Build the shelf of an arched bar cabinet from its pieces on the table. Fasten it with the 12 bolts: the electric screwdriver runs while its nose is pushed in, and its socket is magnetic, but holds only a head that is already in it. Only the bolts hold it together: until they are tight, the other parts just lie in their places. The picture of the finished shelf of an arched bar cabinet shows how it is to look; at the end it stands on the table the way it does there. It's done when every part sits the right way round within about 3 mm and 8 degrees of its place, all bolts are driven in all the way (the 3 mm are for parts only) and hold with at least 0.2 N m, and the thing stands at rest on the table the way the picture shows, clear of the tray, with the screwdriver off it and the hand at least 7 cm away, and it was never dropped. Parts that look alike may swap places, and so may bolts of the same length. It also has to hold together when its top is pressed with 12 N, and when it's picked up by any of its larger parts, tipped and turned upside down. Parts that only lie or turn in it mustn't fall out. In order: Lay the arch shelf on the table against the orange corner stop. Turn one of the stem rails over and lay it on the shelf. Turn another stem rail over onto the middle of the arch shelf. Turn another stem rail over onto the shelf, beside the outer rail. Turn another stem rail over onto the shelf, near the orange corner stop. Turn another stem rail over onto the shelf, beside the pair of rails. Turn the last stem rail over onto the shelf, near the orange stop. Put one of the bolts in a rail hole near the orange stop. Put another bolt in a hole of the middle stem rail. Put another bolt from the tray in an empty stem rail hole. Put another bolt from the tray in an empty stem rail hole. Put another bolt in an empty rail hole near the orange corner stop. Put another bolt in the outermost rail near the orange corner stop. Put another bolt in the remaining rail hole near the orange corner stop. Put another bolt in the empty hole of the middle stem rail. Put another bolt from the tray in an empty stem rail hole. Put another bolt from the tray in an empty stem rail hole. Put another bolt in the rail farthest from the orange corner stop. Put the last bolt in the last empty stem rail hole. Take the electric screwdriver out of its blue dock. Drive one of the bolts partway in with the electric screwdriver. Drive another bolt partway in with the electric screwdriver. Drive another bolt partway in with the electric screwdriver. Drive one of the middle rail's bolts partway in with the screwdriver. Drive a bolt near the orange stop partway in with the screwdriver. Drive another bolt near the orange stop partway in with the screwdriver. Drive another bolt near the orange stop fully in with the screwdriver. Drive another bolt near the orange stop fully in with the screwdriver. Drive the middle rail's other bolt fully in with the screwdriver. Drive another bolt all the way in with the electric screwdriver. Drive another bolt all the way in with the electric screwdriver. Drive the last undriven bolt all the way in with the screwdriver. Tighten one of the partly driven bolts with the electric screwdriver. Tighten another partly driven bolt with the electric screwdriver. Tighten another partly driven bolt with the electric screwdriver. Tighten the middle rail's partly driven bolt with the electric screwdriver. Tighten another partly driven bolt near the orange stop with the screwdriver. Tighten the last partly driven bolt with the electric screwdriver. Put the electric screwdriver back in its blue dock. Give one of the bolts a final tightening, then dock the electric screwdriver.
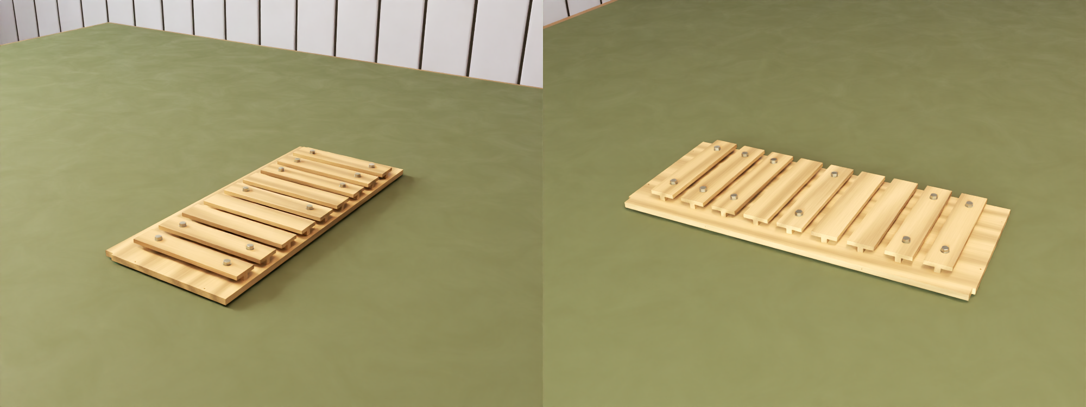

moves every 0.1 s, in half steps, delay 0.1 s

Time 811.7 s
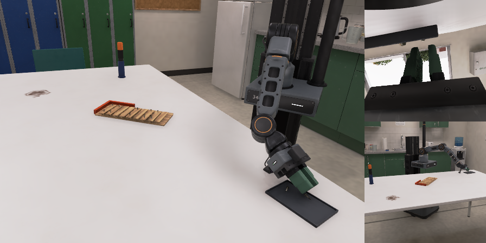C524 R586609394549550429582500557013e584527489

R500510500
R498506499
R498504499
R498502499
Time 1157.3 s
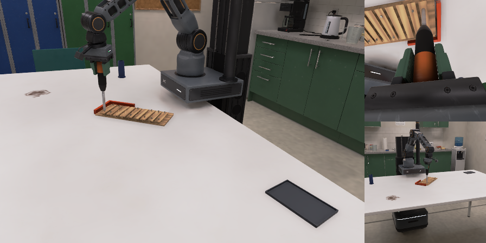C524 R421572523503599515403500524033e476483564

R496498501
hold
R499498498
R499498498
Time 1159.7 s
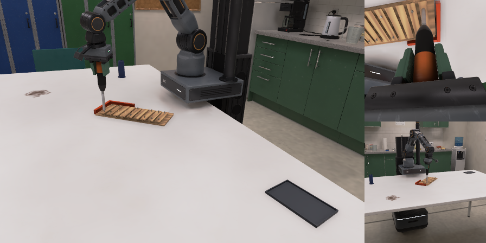C524 R421572523503599515403500524033e476483564

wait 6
R500500500
hold
R500502500
R501504502
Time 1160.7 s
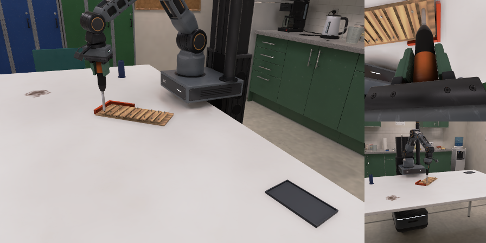C524 R421572523503599515403500524033e476483564

hold
R501506502
R500508500
R500508500
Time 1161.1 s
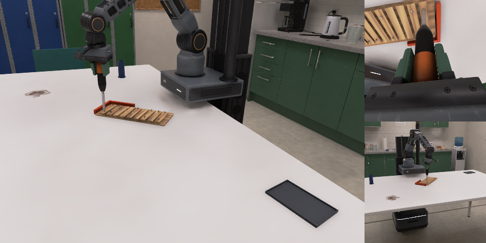C524 R421572523503599515403500524033e476483564

hold
hold
hold
hold
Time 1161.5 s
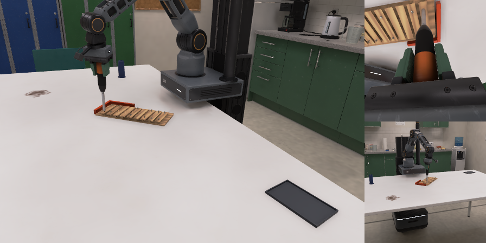C524 R421573523503599515403500524033e476483564

hold
hold
hold
hold
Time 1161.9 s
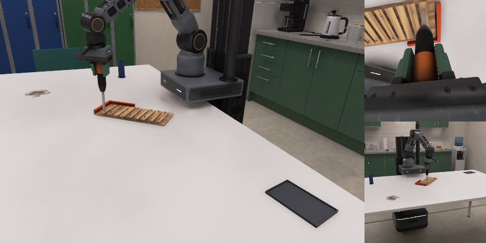C524 R421573523503599515403500524033e476483564

hold
hold
hold
hold
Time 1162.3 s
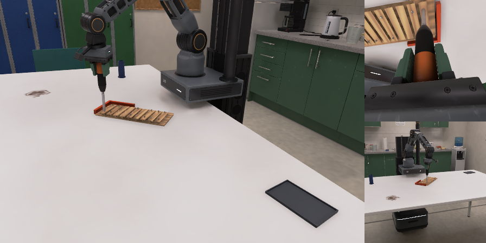C524 R421573523503599515403500524033e476483564

hold
hold
hold
hold
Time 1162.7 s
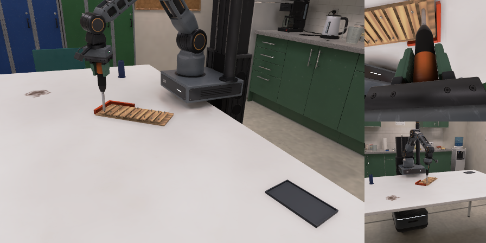C524 R421573523503599515403500524033e476483564

hold
hold
hold
hold
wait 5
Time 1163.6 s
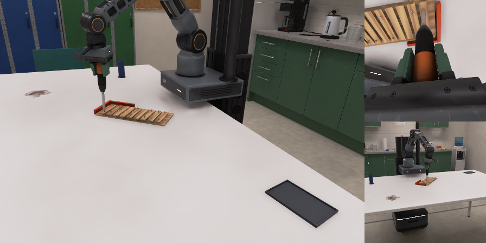C524 R421573523503599515403500524033e476483564

hold
hold
hold
hold
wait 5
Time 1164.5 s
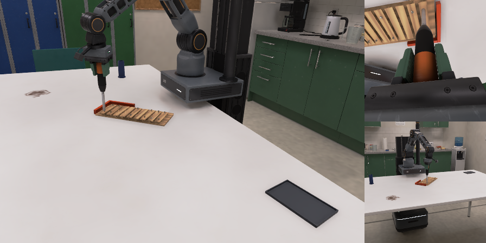C524 R421573523503599515403500524033e476483564

hold
hold
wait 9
R501502502
R501500502
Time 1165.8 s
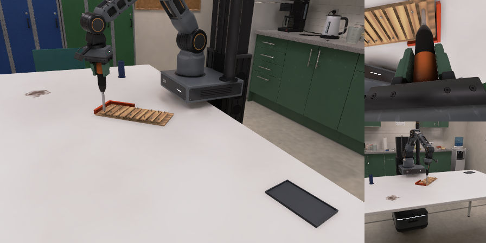C524 R421573523503599515403500524033e476483564

R499498502
R499498502
R499498502
R499498504
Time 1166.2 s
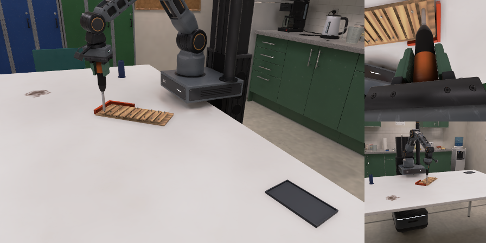C524 R421572523503599514403500524033e476483564

R498498507
R496498507
R495498506
R497498505
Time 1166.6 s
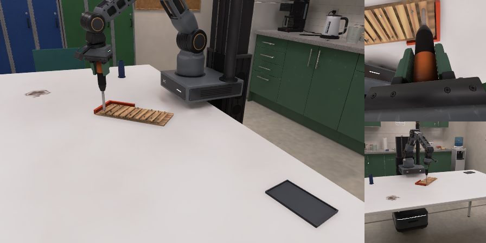C524 R420572524504599514403500524033e476483565

hold
hold
R500498500
R499498498
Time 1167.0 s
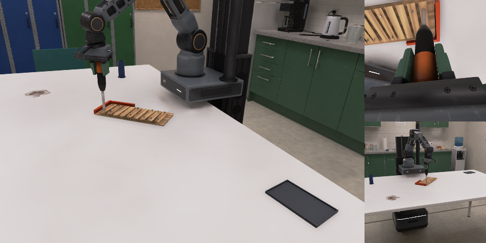C524 R420572524504599514403500524033e476483565

hold
R500498500
hold
hold
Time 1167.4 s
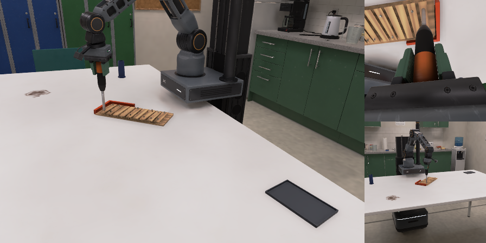C524 R420572524504599514403500524033e476483565

hold
hold
hold
hold
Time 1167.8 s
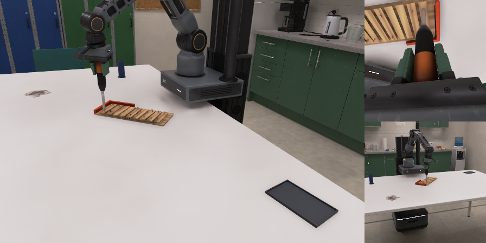C524 R420572524504599515403500524033e476483565

hold
hold
hold
hold
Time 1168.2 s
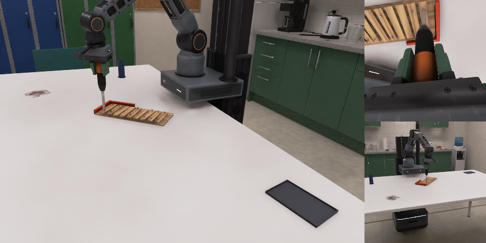C524 R420572524504599515403500524033e476483565

hold
hold
hold
hold
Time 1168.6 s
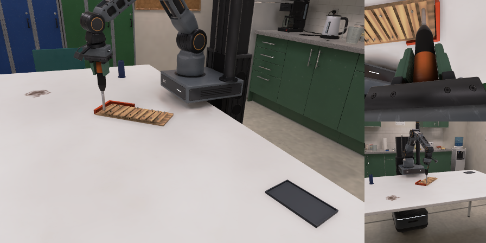C524 R420572524504599515403500524033e476483565

hold
hold
hold
hold
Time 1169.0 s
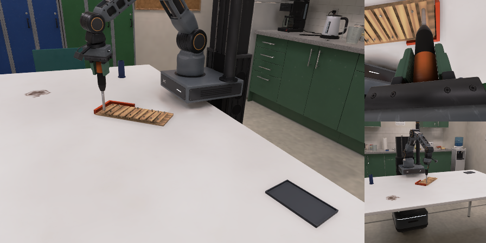C524 R420572524504599515403500524033e476483565

hold
hold
hold
hold
